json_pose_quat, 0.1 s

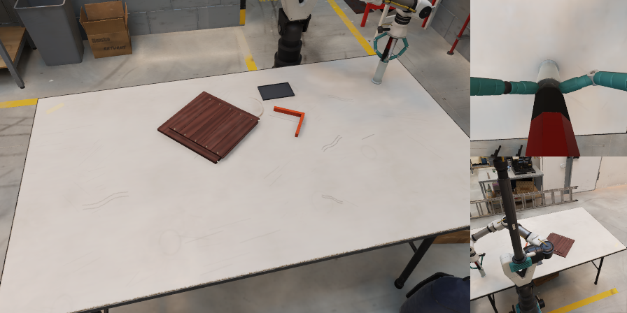R 350 305 855, 0 -4 -100, -81 59 -2, 27, tips 0 -20 167, 18 11 167, -16 9 167. Base. Camera 1486 -702 1783, -63 18 -76, 26 96 1
{"arm": {"position": [0.350, 0.305, 0.855], "rotation": [0.012, 0.453, -0.891, 0.018], "gripper": 0.027, "thumb": [0.000, -0.020, 0.167], "index": [0.018, 0.011, 0.167], "middle": [-0.016, 0.009, 0.167]}, "base": [0.000, 0.000, 0.000]}

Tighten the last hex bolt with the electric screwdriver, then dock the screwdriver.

{"arm": {"position": [0.350, 0.305, 0.856], "rotation": [0.011, 0.453, -0.891, 0.018], "gripper": 0.012, "thumb": [0.000, -0.015, 0.164], "index": [0.011, 0.006, 0.163], "middle": [-0.012, 0.007, 0.164]}}
